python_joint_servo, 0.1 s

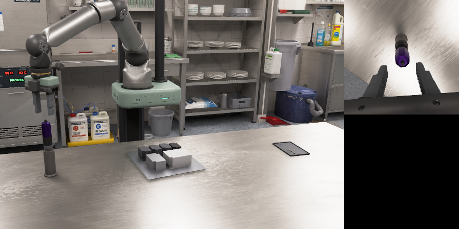R joints 25 50 -34 73 29 66 -19, 494 -441 248, 0 1 -100, 68 74 0, 46. Torso joints 585. Base. Camera 1754 -410 595, -90 32 -29, 33 95 2
arm.servo_j([0.440, 0.881, -0.596, 1.267, 0.505, 1.144, -0.325])
arm.gripper.move(0.046)
torso.move(0.585)
base.move(0.000, 0.000, 0.000)

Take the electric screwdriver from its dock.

arm.servo_j([0.435, 0.918, -0.604, 1.261, 0.528, 1.133, -0.336])
torso.move(0.583)
